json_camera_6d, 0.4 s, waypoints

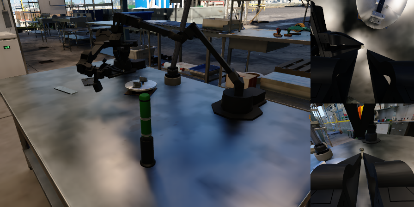R -161 -147 1091, 99 14 -3, -9 41 -91, 3. L -154 -193 1066, 3 92 40, 100 1 -9, 18. Camera 438, -3 -92 -40
{"right": {"position": [-0.161, -0.147, 1.091], "rotation": [0.114, -0.902, -0.417, -0.091, 0.408, -0.908], "gripper": 0.003}, "left": {"position": [-0.154, -0.193, 1.066], "rotation": [0.088, -0.401, 0.912, 0.996, 0.009, -0.092], "gripper": 0.018}}

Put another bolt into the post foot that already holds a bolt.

{"right": {"position": [-0.161, -0.147, 1.091], "rotation": [0.115, -0.902, -0.416, -0.089, 0.408, -0.909], "gripper": 0.000}, "left": {"position": [-0.153, -0.167, 1.078], "rotation": [0.083, -0.401, 0.912, 0.996, 0.007, -0.087], "gripper": 0.018}}
